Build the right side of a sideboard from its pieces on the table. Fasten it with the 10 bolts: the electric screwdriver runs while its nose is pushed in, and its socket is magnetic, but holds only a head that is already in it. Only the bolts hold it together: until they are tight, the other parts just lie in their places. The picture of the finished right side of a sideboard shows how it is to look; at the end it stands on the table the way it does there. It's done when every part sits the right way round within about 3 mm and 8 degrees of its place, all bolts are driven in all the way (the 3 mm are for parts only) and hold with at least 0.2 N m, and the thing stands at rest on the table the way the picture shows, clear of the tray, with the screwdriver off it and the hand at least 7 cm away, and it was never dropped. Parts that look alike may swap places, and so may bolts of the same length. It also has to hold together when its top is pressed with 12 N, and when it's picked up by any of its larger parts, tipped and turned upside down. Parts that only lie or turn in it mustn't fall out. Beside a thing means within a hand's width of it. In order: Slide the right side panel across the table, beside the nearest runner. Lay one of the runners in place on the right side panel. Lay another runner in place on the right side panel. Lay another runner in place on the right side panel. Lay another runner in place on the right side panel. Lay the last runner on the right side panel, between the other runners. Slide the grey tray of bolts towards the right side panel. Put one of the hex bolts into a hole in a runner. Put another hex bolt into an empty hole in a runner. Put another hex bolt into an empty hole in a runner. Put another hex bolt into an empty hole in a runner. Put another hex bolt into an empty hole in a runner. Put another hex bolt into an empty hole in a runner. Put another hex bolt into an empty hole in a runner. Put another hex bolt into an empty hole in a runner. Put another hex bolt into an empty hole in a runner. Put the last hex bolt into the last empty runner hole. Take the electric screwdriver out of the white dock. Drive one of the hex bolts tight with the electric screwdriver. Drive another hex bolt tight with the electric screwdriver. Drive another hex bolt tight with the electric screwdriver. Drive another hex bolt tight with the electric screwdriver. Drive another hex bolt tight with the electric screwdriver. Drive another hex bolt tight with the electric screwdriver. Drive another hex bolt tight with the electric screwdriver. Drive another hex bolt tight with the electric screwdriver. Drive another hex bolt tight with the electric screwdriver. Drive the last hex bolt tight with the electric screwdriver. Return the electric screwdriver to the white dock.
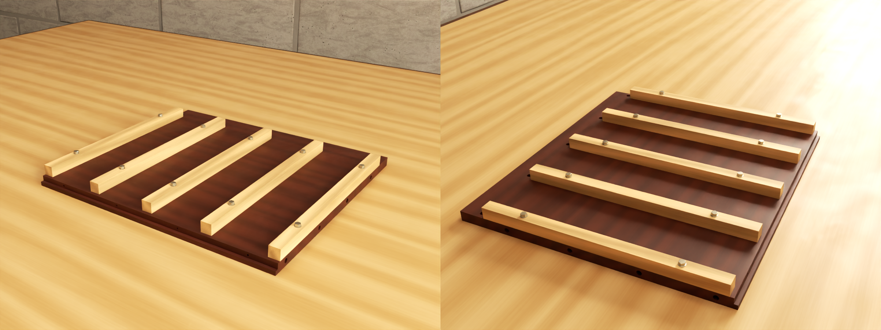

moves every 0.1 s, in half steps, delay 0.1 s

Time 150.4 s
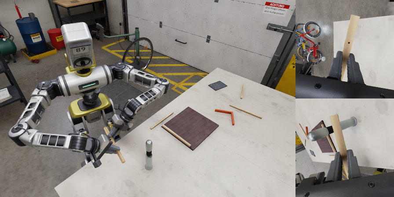C539 R466692389562570535439571465012e363661388 L453692407440572465562569536011e524665486

L500500500500502500500
hold
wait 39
R499500502500500500524
hold
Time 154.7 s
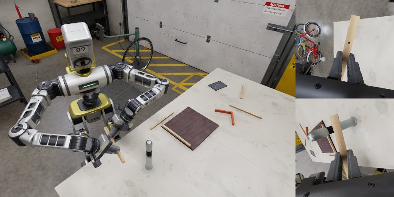C539 R466692389562570535439571465012e363661388 L453692407440572466562570536011e524665486

hold
hold
R499498497 L507492504
R493492496 L518482509
R487484494 L531466518501498498500
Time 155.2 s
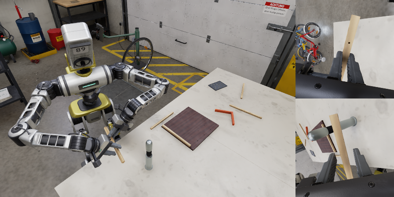C539 R466692389562570535439571466036e362661388 L453691408439572466563569536011e525665487

R482480491 L544452527504496498500
R475476483 L557440533516486494500
R471470483 L562432541533474483500
R466464482 L561436545544464477500e500422507
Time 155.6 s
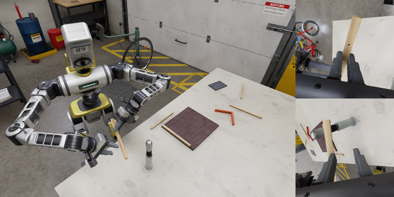C539 R462688387562570535439571466036e360659388 L462681413442575467562566542011e527659493

R461462484 L563446546545458475500
R457466486496498502508 L566464549542454473500
R455472492492494504500 L566486549540454469500
R451482499488490507500 L568512550536452467500
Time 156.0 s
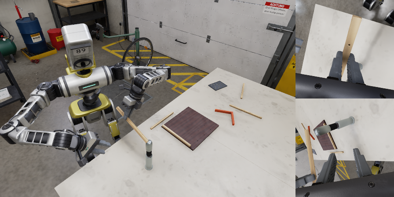C539 R452679383561572534438570463044e352656388 L478669425469593482551533580011e527643495

R445490504483486508500e465478506 L571534549533450464500
R442496507479484510500 L575544547528446468500
R441498509481484511500 L573546541520444477500
R443502510482484512500 L573546534512440486500
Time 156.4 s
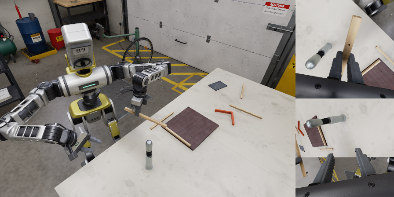C539 R440677384553580530439560448044e344652390 L493676436496600497519503598011e528641500

R443502510481482511500 L573544527506436494500
R443502510482482510500 L577544525501434498500e514516552
R441502509483482511500 L583546523500434500500
R440502511484482513500 L584546522500434500500
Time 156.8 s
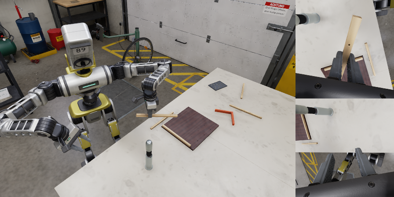C539 R429677385544586525442549435044e338650391 L508685441500600501476499597011e530644508

R440502511484482513500 L582546521501432498500
R440498511485482512500 L581542520499432497500
R440498511485480512500 L579542521498434499500
R440500511486480514500 L578542523500434500500
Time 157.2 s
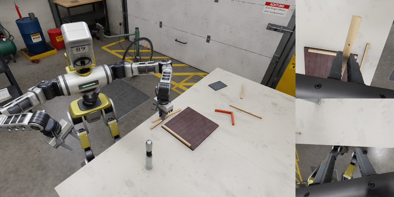C539 R416677387533592519448535422044e331648394 L526695446500600501431500573011e531649517

R441500509486482514500 L575542521500434500500
R442500507487482513500 L576540519498434499500
R442500507488480514500 L579540521501434498500
R441500509487480516500 L582542521501434498500
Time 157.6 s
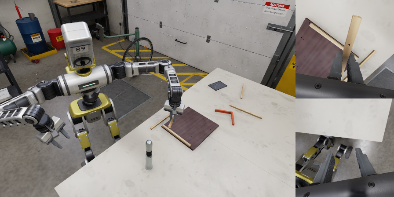C539 R403677389522597512457521412044e324648398 L543704451500600500405500530011e531652522

R441500509487480516500 L581546520500434500500
R443498510490480515500 L579546521500434500500
R445496511493482514500 L581544520499434497500e500506486
R451498509494484513500 L577542517499436497500
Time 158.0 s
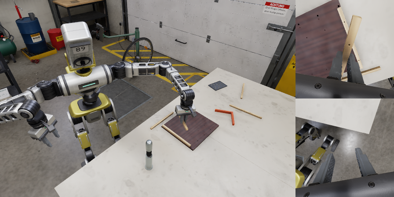C539 R390677391510599505470508405044e318647401 L560714457499600501402499480011e531655522

R460500507493486510500 L572540519498440499500
R471502505494490508500 L559536515500450500500
R479500503496494507500 L544524510500464500500
R487500501499496504500 L526512505499480497500
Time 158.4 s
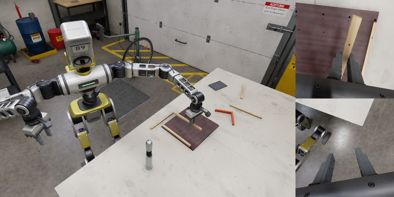C539 R380677393501600500480501402044e313647405 L577724461499600501423500436011e531658515

L509502501499492497500
L503500499500498500500
R500500500
hold
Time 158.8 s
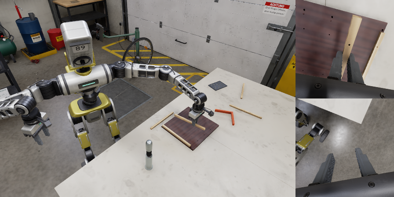C539 R379677393500600500481500402044e313647405 L579725462500600500427500431011e531658515

hold
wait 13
L497502501
L490514501505500503500
L483532501509500508500
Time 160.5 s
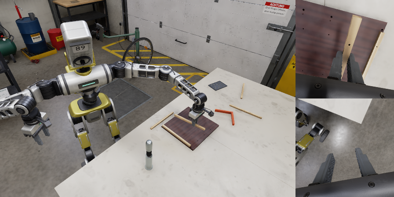C539 R379677393500600501481500402044e313647405 L579725462500600501427500431011e531658514

R500500500 L472552498514502514500
L467566500518502517500
L472564498516500513500
L483552501509500508500
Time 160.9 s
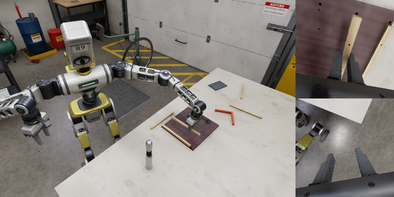C539 R379677393500600501481500402044e313647405 L572739461488599513427500432011e529665504

L490540501
L496532499
L500518500
L500506500
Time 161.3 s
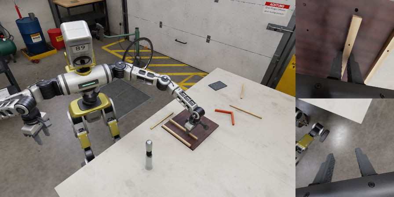C539 R379677393500600500481500402044e313647405 L571745462487598514427500432011e528668501

hold
hold
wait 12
L500502500
hold
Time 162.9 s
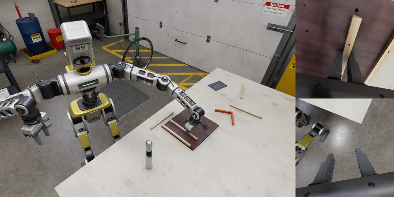C539 R379677393500600501481500402044e313647405 L571746462487598514427500432011e528669501

L502504501
L502506501
L500508500
L499510502
